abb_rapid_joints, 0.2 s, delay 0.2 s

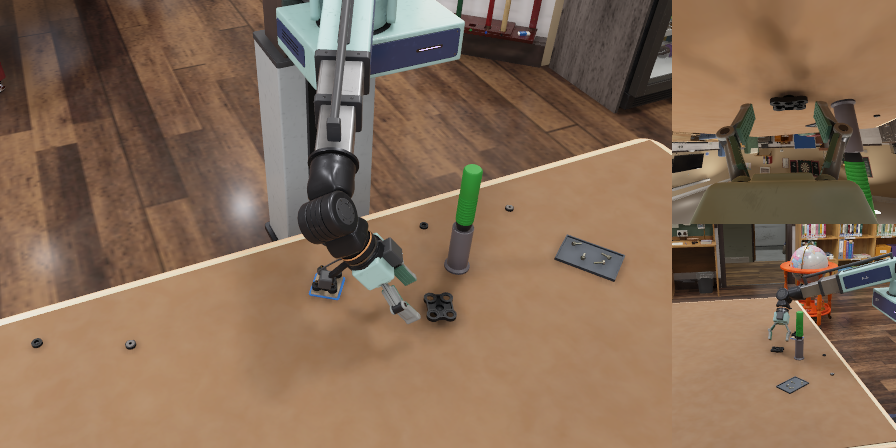R joints 29 72 74 77 39 -78 76, 619 -149 45, 25 56 -79, -91 42 1, 76. Torso joints 685. Base. Camera 1267 -573 879, -69 30 -66, 40 92 0
MoveAbsJ [28.6,71.8,73.8,77.5,39.3,-78.1,75.9], vmax, fine, tool0;
g_MoveTo 75.8;
Set_torso [685.0];
Set_base [0.0,0.0,0.0];

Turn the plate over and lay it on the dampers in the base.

MoveAbsJ [30.3,67.7,82.9,86.5,55.0,-82.7,67.7], vmax, fine, tool0;
